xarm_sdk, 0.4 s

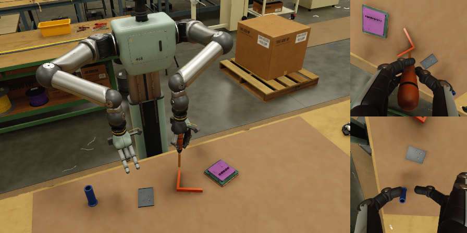R 507 -253 274, -2 2 -100, 99 13 -2, 22, tips 0 -20 129, 23 101 131, 0 19 131, -23 101 131. L 543 3 289, 2 -2 -100, 53 -85 3, 22, tips 0 22 145, 23 4 141, 0 -18 146, -23 -11 147. Base. Camera 1501 -323 1190, -77 25 -59, 34 94 -5
right.set_servo_cartesian([507.3, -253.0, 273.8, -179.1, -1.3, 97.2])
right.set_gripper_position(147)
right.move_thumb(0.0, -20.3, 129.1)
right.move_index(23.0, 101.0, 130.7)
right.move_middle(0.0, 19.1, 130.7)
right.move_ring(-23.0, 100.8, 130.8)
left.set_servo_cartesian([543.3, 3.0, 289.5, 178.3, -0.1, 32.1])
left.set_gripper_position(151)
left.move_thumb(0.0, 22.3, 144.6)
left.move_index(23.0, 4.1, 141.3)
left.move_middle(0.0, -17.8, 146.2)
left.move_ring(-23.0, -11.3, 146.6)
base.move(0.0, 0.0, 0.0)

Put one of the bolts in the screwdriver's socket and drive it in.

right.set_servo_cartesian([506.8, -249.0, 275.2, -179.2, -1.4, 97.3])
right.set_gripper_position(146)
right.move_thumb(0.0, -20.3, 129.4)
right.move_index(23.0, 102.8, 128.9)
right.move_middle(0.0, 18.9, 130.6)
right.move_ring(-23.0, 103.1, 128.6)
left.set_servo_cartesian([542.6, 6.9, 290.6, 178.2, -0.1, 32.1])
left.set_gripper_position(50)
left.move_thumb(0.0, 2.1, 136.8)
left.move_index(23.0, 3.9, 141.1)
left.move_middle(0.0, -1.3, 139.6)
left.move_ring(-23.0, 5.7, 138.4)
base.move(0.1, 0.1, 0.0)
